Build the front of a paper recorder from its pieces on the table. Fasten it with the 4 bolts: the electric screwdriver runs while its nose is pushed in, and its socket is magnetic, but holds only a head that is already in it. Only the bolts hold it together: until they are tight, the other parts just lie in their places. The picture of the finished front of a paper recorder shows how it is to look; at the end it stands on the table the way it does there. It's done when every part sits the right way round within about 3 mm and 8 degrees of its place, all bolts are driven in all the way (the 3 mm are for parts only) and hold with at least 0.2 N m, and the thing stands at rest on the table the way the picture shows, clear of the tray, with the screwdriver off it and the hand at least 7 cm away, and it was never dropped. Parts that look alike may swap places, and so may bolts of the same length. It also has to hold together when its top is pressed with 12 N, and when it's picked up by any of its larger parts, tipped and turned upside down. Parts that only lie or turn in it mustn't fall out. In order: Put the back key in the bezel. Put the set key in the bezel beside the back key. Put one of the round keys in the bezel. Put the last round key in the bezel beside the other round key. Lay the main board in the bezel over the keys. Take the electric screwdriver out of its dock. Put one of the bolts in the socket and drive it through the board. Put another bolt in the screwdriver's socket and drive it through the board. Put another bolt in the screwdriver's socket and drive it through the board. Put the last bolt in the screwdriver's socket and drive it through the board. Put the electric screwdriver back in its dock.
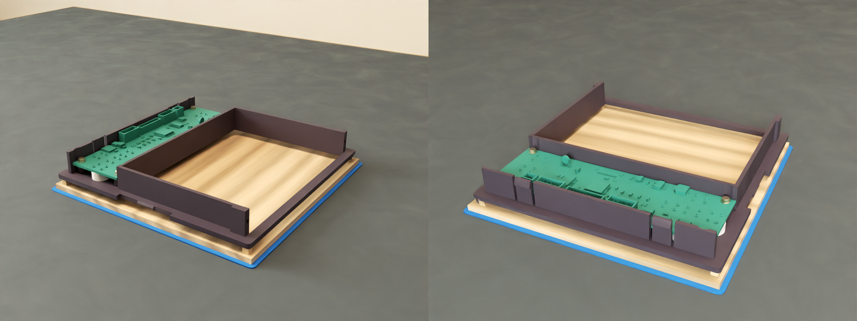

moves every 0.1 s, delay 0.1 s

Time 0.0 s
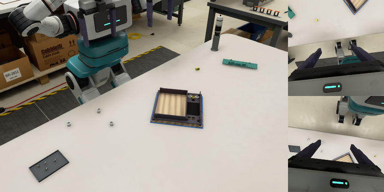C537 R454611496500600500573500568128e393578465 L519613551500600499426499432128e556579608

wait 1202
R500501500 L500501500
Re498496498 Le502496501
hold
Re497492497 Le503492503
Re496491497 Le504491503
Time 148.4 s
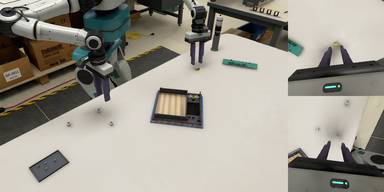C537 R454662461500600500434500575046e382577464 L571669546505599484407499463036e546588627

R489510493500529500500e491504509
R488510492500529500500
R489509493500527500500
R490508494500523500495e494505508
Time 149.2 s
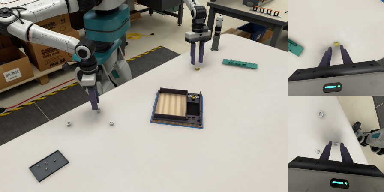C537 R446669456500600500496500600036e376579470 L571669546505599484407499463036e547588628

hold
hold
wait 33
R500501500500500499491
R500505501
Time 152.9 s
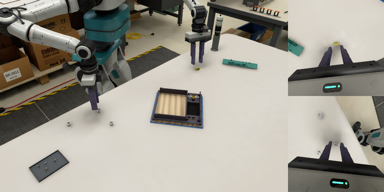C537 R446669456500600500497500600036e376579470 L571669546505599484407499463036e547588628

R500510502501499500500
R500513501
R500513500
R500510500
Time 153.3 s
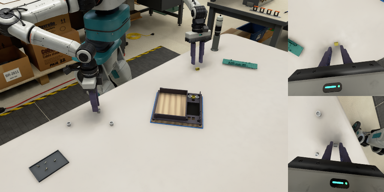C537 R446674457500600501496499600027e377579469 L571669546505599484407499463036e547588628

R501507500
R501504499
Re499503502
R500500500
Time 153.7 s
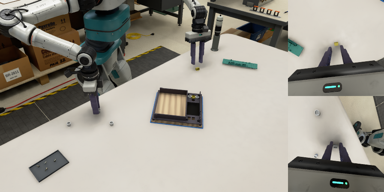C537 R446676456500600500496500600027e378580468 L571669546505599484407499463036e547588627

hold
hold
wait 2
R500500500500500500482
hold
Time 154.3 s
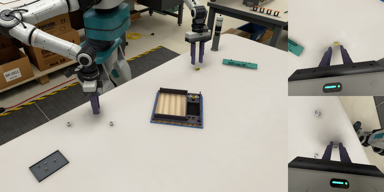C537 R446676456500600500496499600027e378580468 L571669546505599484407499463036e546587627

hold
hold
hold
hold
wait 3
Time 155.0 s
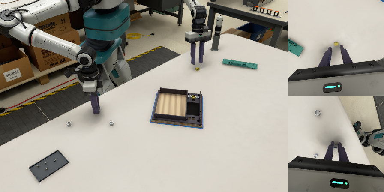C537 R446676456500600501496499600019e378580468 L571669546505599484407499463036e546587627

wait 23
R500497500
R500488500
R501479500500499500500
R504472500500496500500
R510472499500491500500
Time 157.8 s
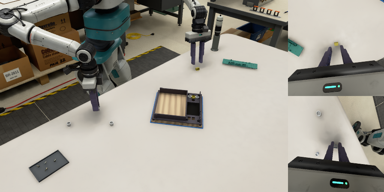C537 R446671456500600500496500600019e377579470 L571669546505599484407499463036e546587627

R520482497500482500500e514500485
R528493496500474500500
R531498495500471500500
R531498495500471500500
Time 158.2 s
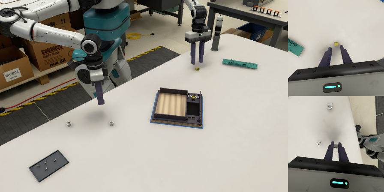C537 R456663455500600500465500594019e385577461 L571669546505599484407499463036e546587627

R531498494500472500500e529498477
R531499495500472499500
R531499495500471499500
R531498496500471499500
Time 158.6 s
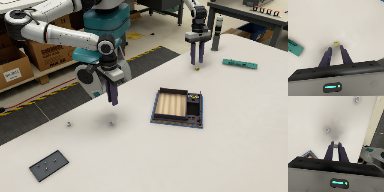C537 R467662452500600500433500574019e395577453 L571669546505599484407499463036e546588627

R531498495499471500500
R531498495499471500500
R531497495500471499500
R530497495500472499500
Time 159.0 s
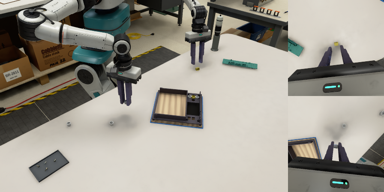C537 R483661450500600500405500532019e413574445 L571669546505599484407499463036e546588627

R530498495500472500500
R532499495500471500500
R533498495500471499500e533492495
R532498496500471499500
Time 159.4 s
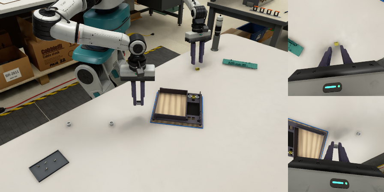C537 R495661447500600500400500495019e424572443 L571669546505599484407499463036e546588627

R532498496500471499500
R532498496499471500500
R532497495499471500500e532494501
R531498495500471499500 Le501502500
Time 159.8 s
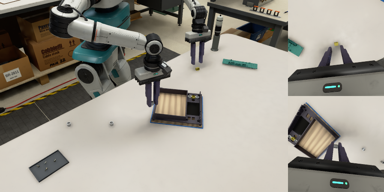C537 R511660445500600500415499448019e442569442 L571669546505599484407499463036e546587627

R530499495500471499500e529497504
R530499495500471500500 Le500502501
R532496495500471499500e532495507
R532500495500472500500
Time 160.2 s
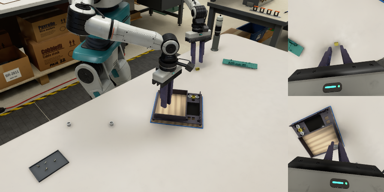C537 R523659443500600500441500419019e452569443 L572668546506599484407499463036e546587627

R536500494499473499500
R536505494499476499500
R534511495500485499500
R529515496500494499500
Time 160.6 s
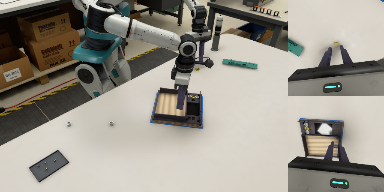C537 R538659441500600500477500403019e467570448 L571669546505599484407499463036e546587627

R521514497
R514509498
R506504499499500500500
hold
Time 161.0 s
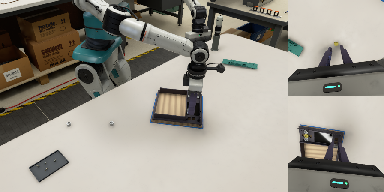C537 R548665439500600500482500402019e478575454 L571669546505599484407499463036e546587627

R500500500
R500500500
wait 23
R500501500
R501506501
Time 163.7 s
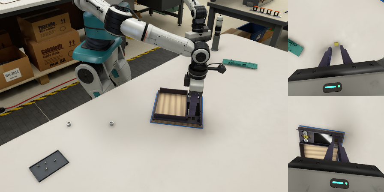C537 R549665439500600500483500402019e478575455 L571669546505599484407499463036e546587627

R501511501
R501512501502500502500
R500510501503500504500
R500508501502500504500
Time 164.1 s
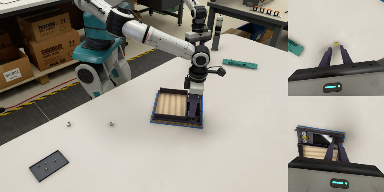C537 R549669439499600501483501402019e480577456 L571669546505599484407499463036e546587627

R500506500502500503500
R500505499501500502500
R500504499
R501502498
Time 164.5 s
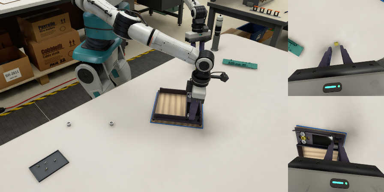C537 R549672440494600504482503402019e485581461 L571669546505599484407499463036e546587627

R502503497
R502503496
R501503495
hold
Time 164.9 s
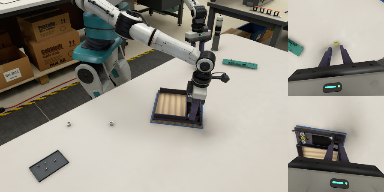C537 R549672439493600505483504402019e487582462 L571669547505599484407499463036e546587627

R500502495498500499500
R499502496497500497500
R499502497496500496500
R498503498496500496500
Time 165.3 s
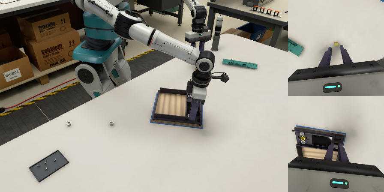C537 R549672439495600504483503402019e485581460 L571669547505599484407499463036e546587627

R498503499497500497500
R498503500
hold
R498503500500500500500
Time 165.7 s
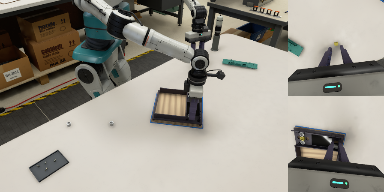C537 R549672439500600500483500401019e480579456 L571669546505599484407499463036e546587627

hold
hold
hold
hold
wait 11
